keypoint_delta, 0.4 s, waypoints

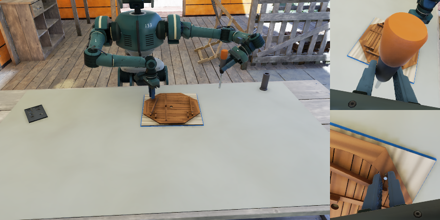R -86 751 1283, 0 100 0, -53 0 85, 12. L 292 547 1219, -79 60 -16, -21 -1 98, 29. Base. Camera 793, -1 55 83, 100 1 0

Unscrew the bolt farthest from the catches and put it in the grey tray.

R500499501474501496526501503 L500499500506501472494500529 B500500500
